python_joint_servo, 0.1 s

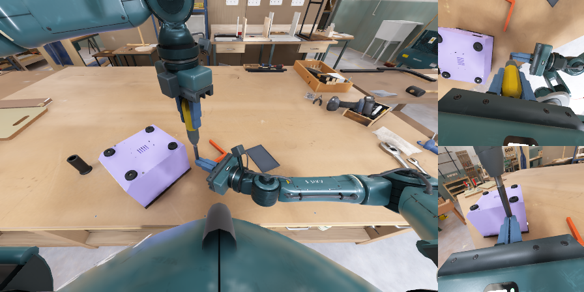R joints 55 39 -92 127 -20 -34 -101, 392 60 182, 55 82 -19, 83 -56 -1, 1. L joints 114 27 -91 103 114 -95 36, 397 68 339, 0 0 -100, -64 -77 0, 29. Torso joints 378. Base. Head 0 46. Camera 110 0 547, 69 0 -72, 0 -100 0
right.servo_j([0.967, 0.681, -1.612, 2.210, -0.352, -0.592, -1.768])
right.gripper.move(0.001)
left.servo_j([1.995, 0.476, -1.582, 1.790, 1.983, -1.666, 0.630])
left.gripper.move(0.029)
torso.move(0.378)
base.move(0.000, 0.000, 0.000)
head.move(0.001, 0.803)

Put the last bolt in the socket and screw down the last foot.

right.servo_j([0.964, 0.682, -1.610, 2.212, -0.357, -0.590, -1.766])
right.gripper.move(0.000)
left.servo_j([2.001, 0.473, -1.576, 1.787, 1.989, -1.672, 0.632])
left.gripper.move(0.000)
head.move(0.002, 0.801)
